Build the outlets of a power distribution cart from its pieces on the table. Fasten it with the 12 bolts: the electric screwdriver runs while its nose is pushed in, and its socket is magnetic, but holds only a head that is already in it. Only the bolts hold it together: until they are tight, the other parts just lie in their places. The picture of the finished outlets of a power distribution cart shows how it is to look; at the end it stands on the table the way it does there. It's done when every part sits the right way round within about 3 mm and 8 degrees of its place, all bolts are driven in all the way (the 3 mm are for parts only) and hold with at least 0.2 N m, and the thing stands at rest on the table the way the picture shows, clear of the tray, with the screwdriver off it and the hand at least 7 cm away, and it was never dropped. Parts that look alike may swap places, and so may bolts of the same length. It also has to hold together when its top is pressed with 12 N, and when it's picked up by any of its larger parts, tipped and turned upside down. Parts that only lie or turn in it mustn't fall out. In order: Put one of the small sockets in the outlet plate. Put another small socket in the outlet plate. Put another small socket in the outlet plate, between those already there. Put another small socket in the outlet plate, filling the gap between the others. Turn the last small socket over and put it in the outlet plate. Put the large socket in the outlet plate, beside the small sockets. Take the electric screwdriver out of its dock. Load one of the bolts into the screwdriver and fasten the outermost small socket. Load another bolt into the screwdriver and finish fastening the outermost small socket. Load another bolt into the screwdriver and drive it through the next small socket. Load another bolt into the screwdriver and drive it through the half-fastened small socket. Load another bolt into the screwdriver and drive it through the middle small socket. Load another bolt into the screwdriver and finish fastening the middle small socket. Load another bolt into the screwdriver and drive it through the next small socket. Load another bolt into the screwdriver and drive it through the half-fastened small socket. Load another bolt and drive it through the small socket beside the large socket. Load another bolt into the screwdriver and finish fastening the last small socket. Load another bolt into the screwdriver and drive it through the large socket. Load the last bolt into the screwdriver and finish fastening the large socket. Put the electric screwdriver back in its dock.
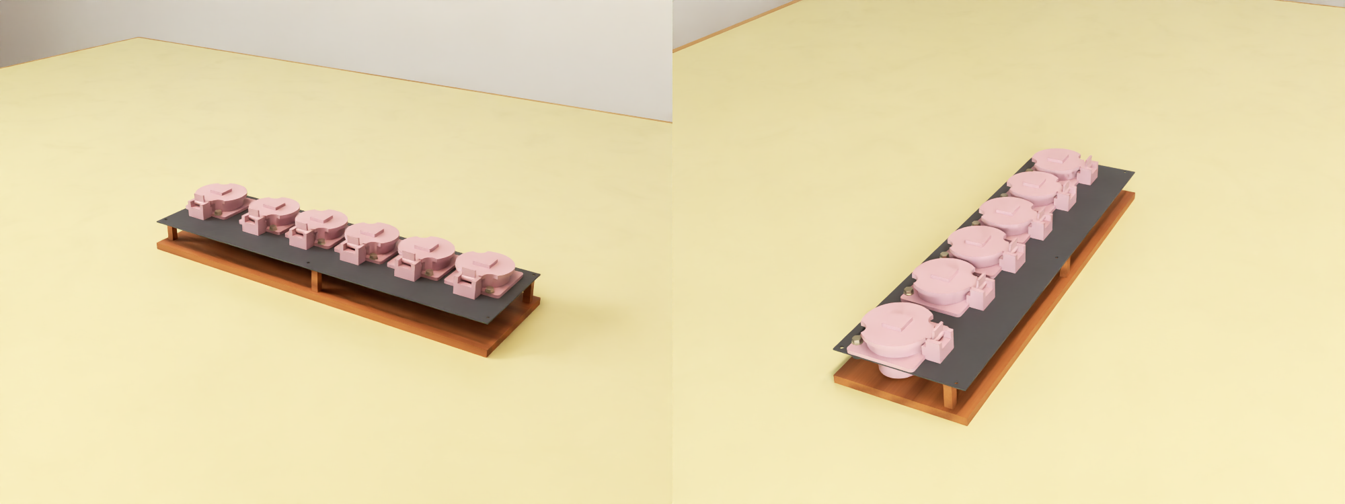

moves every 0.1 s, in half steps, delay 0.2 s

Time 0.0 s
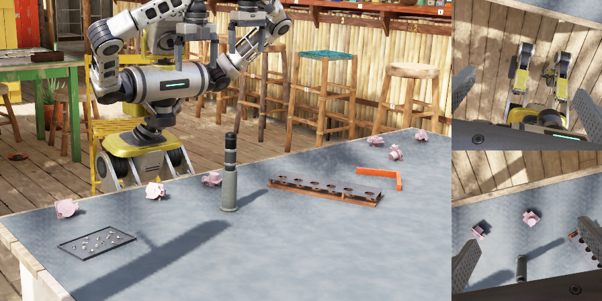C516 R480567678500600500579500561110e416545671 L518561734500600500421500439110e547540791

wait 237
R500502500 L500502500
Re495492493 Le507490503
hold
Re492482489 Le511482505
Re492480489 Le512478506
Re492476486 Le513474508
Re492480486 L500502500e512476506
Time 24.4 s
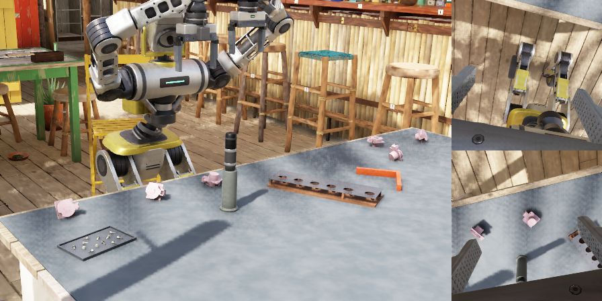C516 R480567678500600500579500561110e415543669 L518561734500600500421500439110e548538791

Re492476489 Le513476505
Re492474489 Le513474505
Re494474487 Le513472505
Re494476487 Le512472504
Re495476489 Le511472505
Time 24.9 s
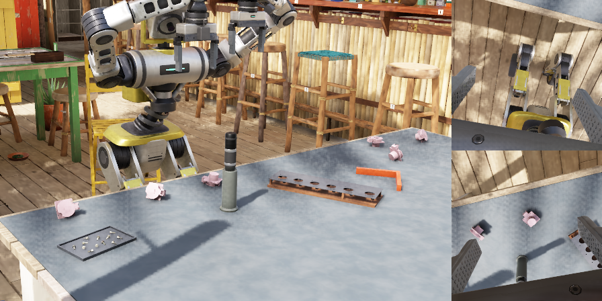C516 R480567678500600500580500561110e413537666 L518561734500600500421500439110e551531793

Re495476489 Le510472503
Re496476491 Le510474503
Re497478492 Le508476501
Re497480492 L500498500e508478501
R500498500
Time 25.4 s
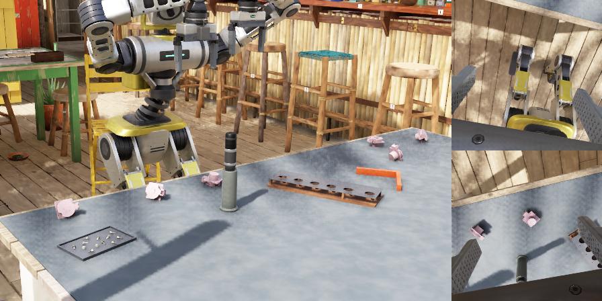C516 R480567678500600500579500561110e411530663 L518561734500600500421500439110e554523794

Re498484497 Le506484501
hold
hold
Le503494500
hold
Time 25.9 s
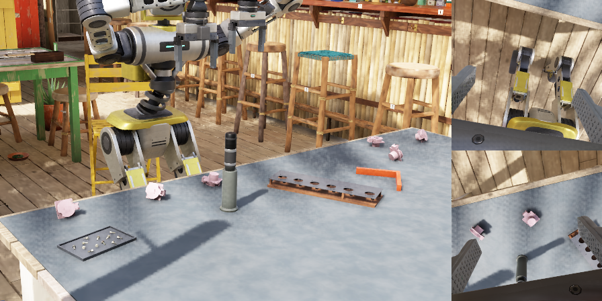C516 R480567678500600500580500561110e411525661 L518561734500600500421500439110e556519794

hold
hold
hold
hold
hold
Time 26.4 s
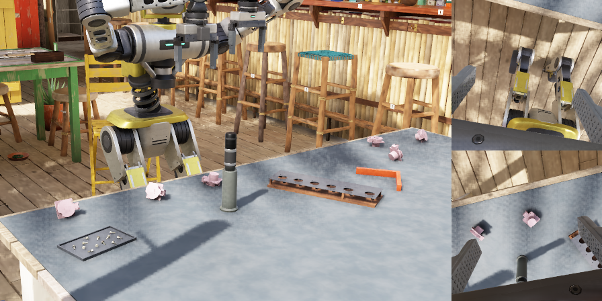C516 R480567678500600500580500561110e411525661 L518561734500600500421500439110e556518794

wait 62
B500500501
R504500502 L502500503 B500500509
R513500505500496500500 L505500511500496500500 B500500522
R528500512500490500500 L510500525500492500500 B500500537
R536500519500488500500 L513500532500488500500 B500500549
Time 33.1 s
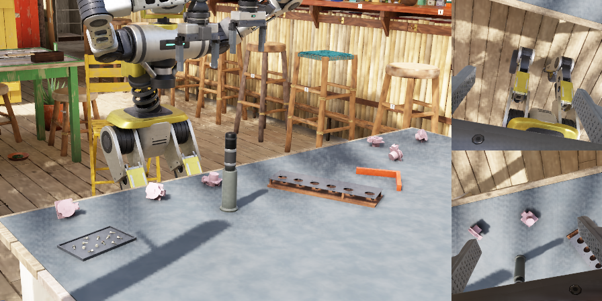C516 R482567679500600500578500562110e412525661 L519561736500600500422500437110e556518795

R535500522500490500500 L512500534500488500500 B500500560
R529500521500490500500 L508498529500490500500 B500500567
R523500518500492500500 L506500525500492500500 B500500571
R516500513500494500500 L503500518500494500500 B500500572
R509500509 L500500510 B500500571
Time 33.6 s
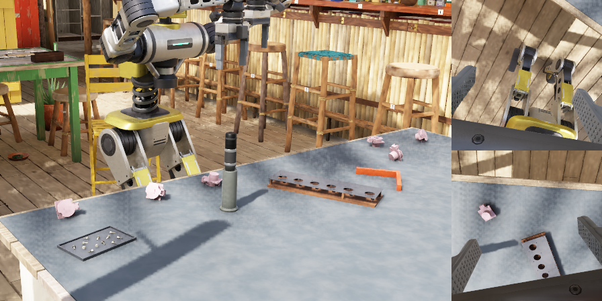C516 R508567696500600500555500583110e442524661 L526561761500600500445500417110e549521825

R501500502 L498500501 B500500566
R493500493499502498500 L500500493500502500500 B500500557
R488500484499506498500 L502500482500504500500 B500500545
R484498474502508499500 L503498473500508500500 B500500532
R480500468500510500500 L504500468500512500500 B500500518
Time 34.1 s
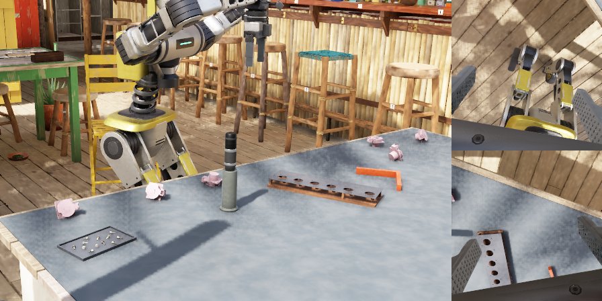C516 R525567715500600499533501594110e472524666 L526561783500600499468499405110e532522852

R475500464500512500500 L505500465500512500500e508482467 B502500504
R475500464500512500500 L503500463500512500500 B511500490
R475500464501512502500 L504500460500512500500 B524500478
R478504466501512502500e467500477 L508502463500512500500 B537499467
R481504469501512502500 L506502467501510502500 B548498458
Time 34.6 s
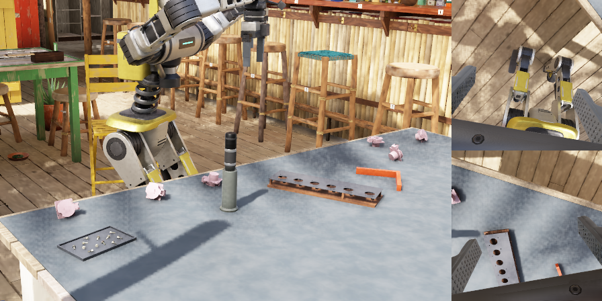C516 R522567708501600500540500592110e472525660 L529561775500600499460499408110e532518848

R480500475500510500500 L500500473500510500500 B556497451
R482500481500508500500 L501500477500508500500 B561497446
R486500488 L501502484500506500500 B563497444
R491500494500504500500 L499500491 B562497444
R496500498 B558497448
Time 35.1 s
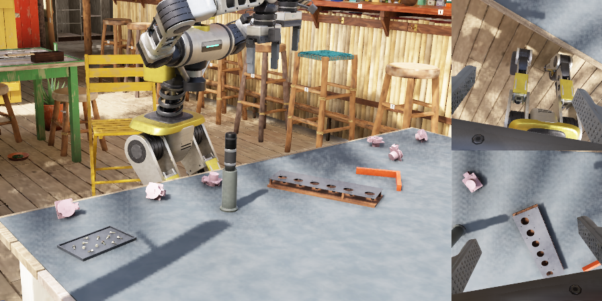C516 R529567676501600500563500578110e468526641 L553561739500600500438500422110e567517812

R501500502500498500500 L498500501 B551497453
R508498504 L500500510500498500500 B542498461
R514498510498494501500 L502498516500494500500 B532499471
R520498515498492501500 L505498524499492498500 B519500483
R527500518500490500500 L507500527499490498500
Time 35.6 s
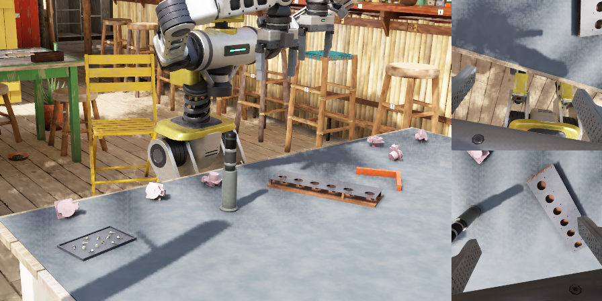C516 R536567648500600500575500566110e469526624 L570561707499600500425500434110e599517774

R526498519500490500500 L507500527500490500500
R520498515500492500500 L506498523500492500500
R513500505 L504500512
R506502501
hold
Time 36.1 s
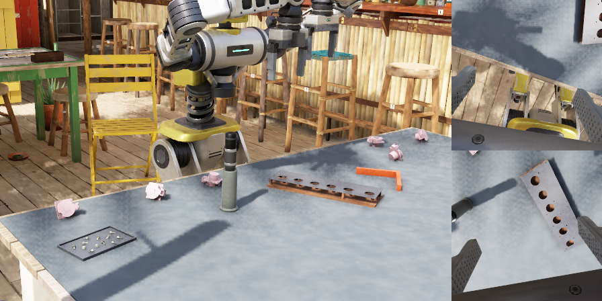C516 R543567649500600500571500570110e476525623 L574561709500600500429500429110e604518773

hold
hold
hold
hold
hold
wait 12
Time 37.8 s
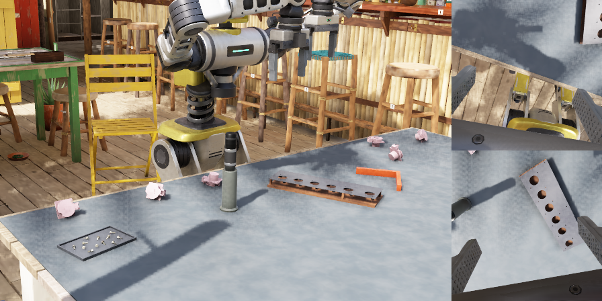C516 R543567649500600500571500570110e477525623 L574561709500600500429500429110e604518773

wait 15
L501500502500498500500
L502502503500494500500
L506508505500484500462
L511512509503470500500
L516518513503458500500
L522522517503448500500
L524522520504444499500e499506526
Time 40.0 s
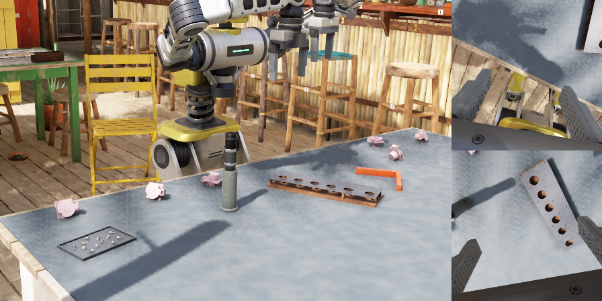C516 R543567649500600500571500570110e477525623 L575563711500600501442501419072e605519775

L526522519504442499500
L524522517504440499500
L526522519503440498500
L524522520503442498500e499506526
L524522520503442498500
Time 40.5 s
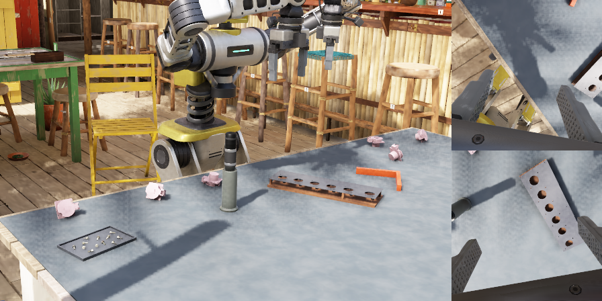C516 R543567649500600500571500570110e477526623 L582569716499600504492504400072e605522781

L524522520505442497500
L522522521505442497500
L522522521505442497500
L524522520505442497500e497508520
L523524518505440497500
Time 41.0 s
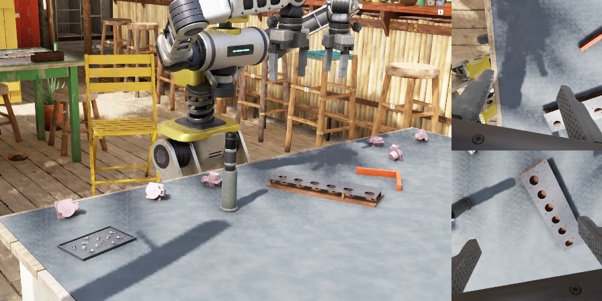C516 R543567649500600500571500570110e477525623 L588575721498600507546507411072e605525787

L523524518505440497500
L524522520505442494500
L524522520505442494500e499508516
L523522518505442494500
L524522520505442494500
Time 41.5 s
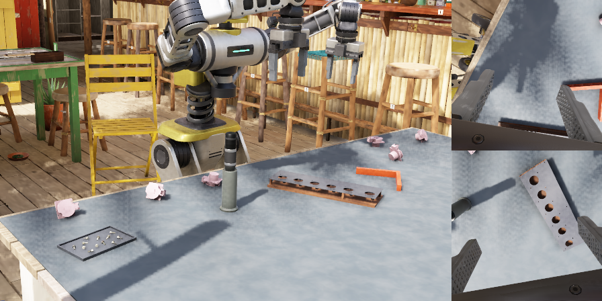C516 R543567649500600500571500570110e477526623 L595582726497599511586508450072e605528792

L524522520505442494500
L524522520505442494500
L523522518507442493500e504522512
L523522518507442493500
L524520517506442491500
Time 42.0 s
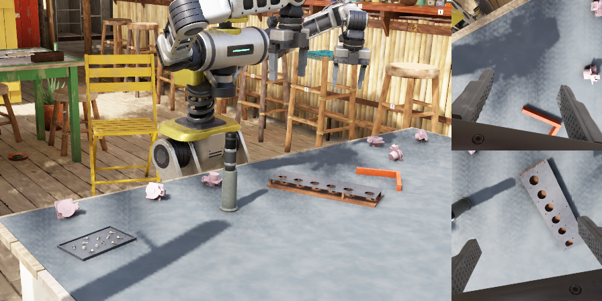C516 R543567649500600500571500570110e477525623 L601588732496599514600504503072e605532796

L526520519506442491500e502526513
L524522520506442491500
L524522520506442491500
L524522517507442490500
L523522518507442490500
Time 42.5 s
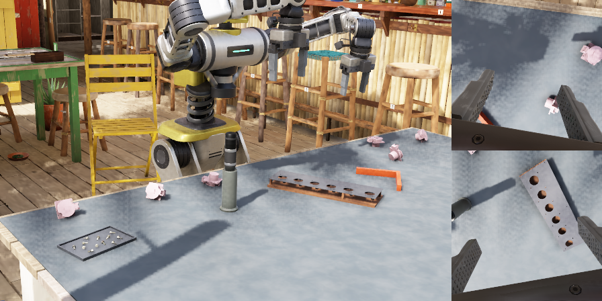C516 R543567649500600500571500570110e477526623 L608594737495598517584494555072e606538799

L523522518507442490500
L524522520506442488500
L524522520506444488500
L522522521506444488500e500522510
L522522521506442488500
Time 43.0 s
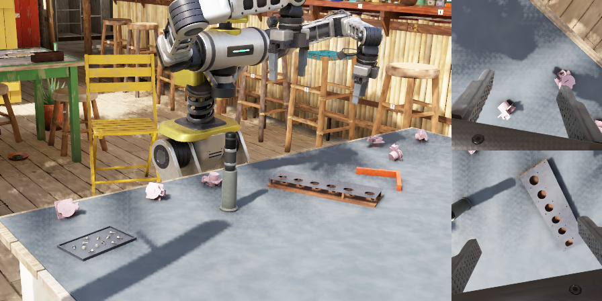C516 R543567649500600500571500570110e477525623 L615600742495598521542483589072e606542801

L524522520506442488500
L526522519508442487500
L524522520508444487500
L524522520508444487500
L522522521508444487500e501516504
